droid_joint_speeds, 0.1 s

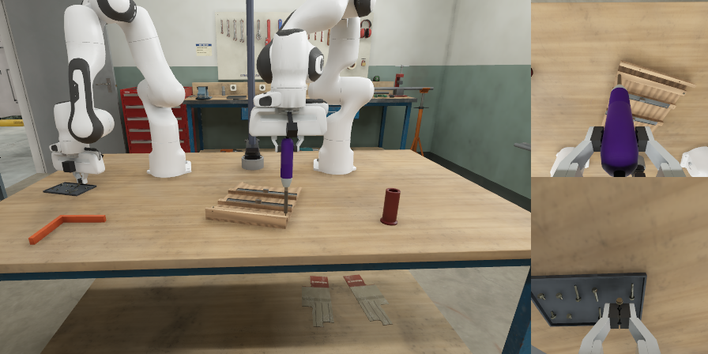R joints -48 13 0 165 38 1 -67, 238 -631 795, 2 0 -100, 32 95 0, 2. L joints 13 8 16 125 -2 47 30, 539 95 984, -1 0 -100, 0 -100 0, 34. Camera 1343 5 1186, -94 4 -33, 4 100 0

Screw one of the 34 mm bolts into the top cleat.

[0.68, -0.33, -0.32, 0.09, -0.26, 0.46, 1.05, 1.00, 0.01, 0.05, 0.00, 0.01, -0.02, -0.06, 0.03, 1.00]
